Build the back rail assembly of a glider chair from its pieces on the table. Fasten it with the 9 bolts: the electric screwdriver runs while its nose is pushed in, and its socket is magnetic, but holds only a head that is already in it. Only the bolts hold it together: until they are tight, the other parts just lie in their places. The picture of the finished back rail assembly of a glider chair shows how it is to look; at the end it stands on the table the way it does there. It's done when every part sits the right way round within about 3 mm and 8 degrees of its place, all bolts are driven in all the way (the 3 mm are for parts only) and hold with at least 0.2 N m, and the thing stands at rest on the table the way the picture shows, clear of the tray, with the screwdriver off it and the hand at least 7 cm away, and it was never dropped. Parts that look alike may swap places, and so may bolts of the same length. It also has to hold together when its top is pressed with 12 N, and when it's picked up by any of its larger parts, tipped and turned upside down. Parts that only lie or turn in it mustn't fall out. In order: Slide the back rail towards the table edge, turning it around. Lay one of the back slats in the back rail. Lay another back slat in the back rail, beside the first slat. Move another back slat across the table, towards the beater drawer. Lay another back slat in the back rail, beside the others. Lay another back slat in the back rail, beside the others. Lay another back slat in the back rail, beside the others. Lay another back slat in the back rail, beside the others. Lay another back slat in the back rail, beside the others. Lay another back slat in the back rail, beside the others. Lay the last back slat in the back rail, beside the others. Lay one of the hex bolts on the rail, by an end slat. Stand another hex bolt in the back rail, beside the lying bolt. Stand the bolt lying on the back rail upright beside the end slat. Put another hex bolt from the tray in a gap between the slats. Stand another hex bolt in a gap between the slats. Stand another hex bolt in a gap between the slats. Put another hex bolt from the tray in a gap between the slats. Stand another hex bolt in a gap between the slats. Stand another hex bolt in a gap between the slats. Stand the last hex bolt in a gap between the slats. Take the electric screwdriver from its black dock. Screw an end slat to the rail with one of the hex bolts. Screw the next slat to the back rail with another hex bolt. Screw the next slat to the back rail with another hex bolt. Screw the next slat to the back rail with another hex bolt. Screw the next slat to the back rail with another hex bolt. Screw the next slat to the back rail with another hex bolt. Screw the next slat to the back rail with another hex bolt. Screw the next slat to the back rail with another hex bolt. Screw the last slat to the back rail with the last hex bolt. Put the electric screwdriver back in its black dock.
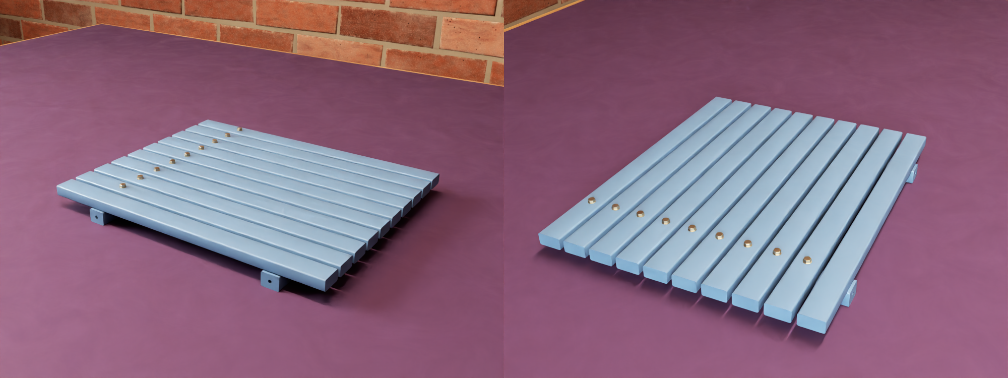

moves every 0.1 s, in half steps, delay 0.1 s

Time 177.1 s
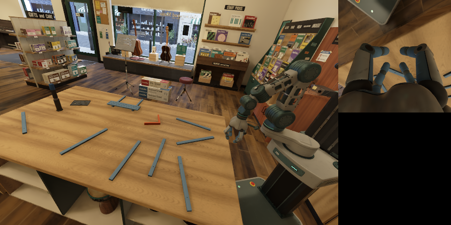C530 R621644431500600500400500496046t500468657i532500658m500533658r467500658e672528428

R497498492 B508499435
R495500490500496500500 B507499439
R496500488 B507499443
R494500486500496500500 B506499449
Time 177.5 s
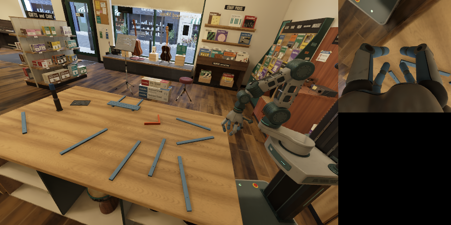C530 R624644451500600500401500516046t500468657i532500658m500533658r467500658e673528439

R491500484500496500500 B506499455
R493498485500494500500 B505499461
R492500485500494500500 B504499466
R491500483500494500500 B503500473
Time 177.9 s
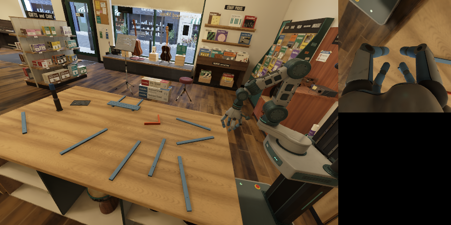C530 R626644460501600500403501525046t500468657i532500658m500533658r467500658e675528444

R491500481500496500500 B502500479
R488500482500494500500 B502500486
R488500482500494500500 B501500492
R488500482500494500500
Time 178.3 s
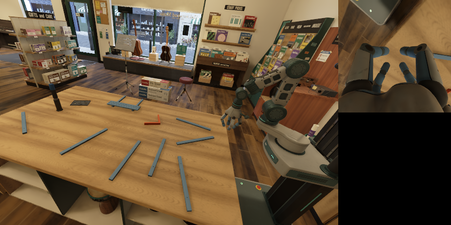C530 R626644462501600500404501527046t500468657i532500658m500533658r467500658e674528445

R490498484500496502500
R493500489500496502500
R496500493
R499500494
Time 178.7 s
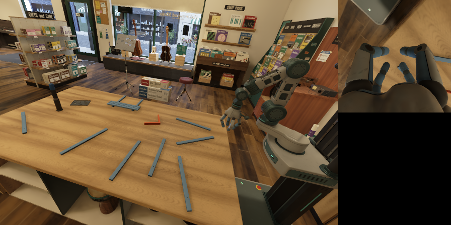C530 R624644459500600500403500524046t500468657i532500658m500533658r467500658e674528444

hold
hold
hold
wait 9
B504500499
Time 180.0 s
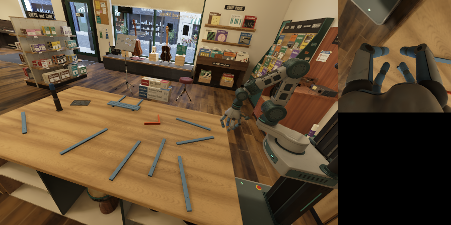C530 R624644458500600500403500524046t500468657i532500658m500533658r467500658e674528444

R500500502 B515500497
R499502504 B530500495
R499502504500502500500 B541500495
B544500494
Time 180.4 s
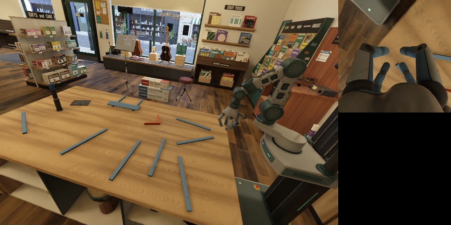C530 R619644461499600500403499525046t500468657i532500658m500533658r467500658e668528446

R502500501e502500508 B537500494
R502500501 B523500496
R501498498
R500496494500498500500
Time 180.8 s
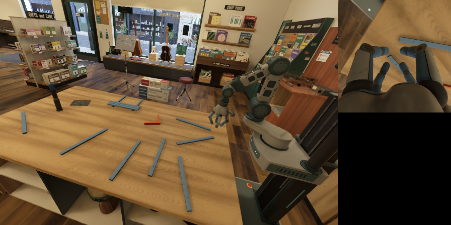C530 R604644467500600500404500528046t500468657i532500658m500533658r467500658e654528451

R499498494
hold
hold
hold
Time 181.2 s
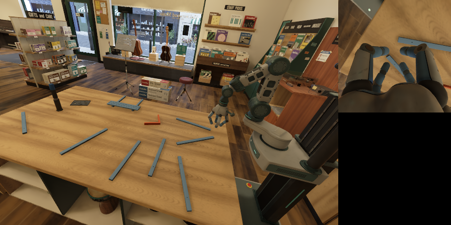C530 R604644466500600500404500527046t500468657i532500658m500533658r467500658e653528451

R500500502
hold
R500500500
hold
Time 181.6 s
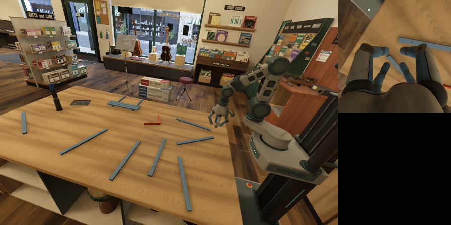C530 R604644466500600500404500527046t500468657i532500658m500533658r467500658e653528451

R500500500
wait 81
R492500492500496500500
R479500483500492500500e487502505
R458498465500486500500e473502509
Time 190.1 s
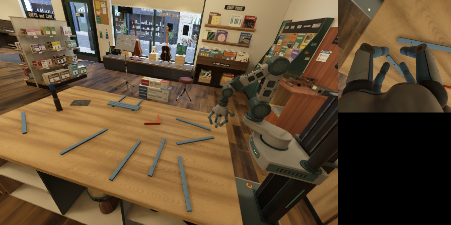C530 R602644465500600500403500524046t500468657i532500658m500533658r467500658e652529451

R442498451500480500500e458506507
R430498438500474500500
R425496433500472500500
R422496429500472500500
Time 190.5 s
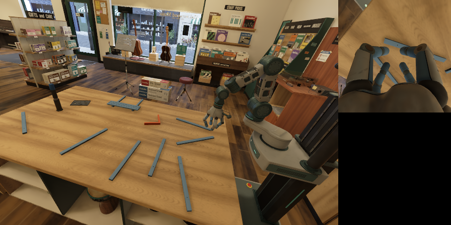C530 R588643453500600501400500507046t500468657i532500658m500533658r467500658e641530450

R423498427498472501500
R425496426499472502500
R429492425501472502500
R432492422500474500500
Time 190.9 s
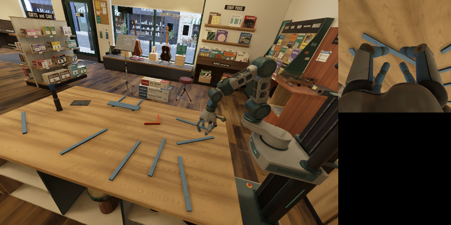C530 R571642437500600501401500486046t500468657i532500658m500533658r467500658e627532443

R434492422500474500500
R436494421499474502500
R438496419499474502500
R439496417500474500500
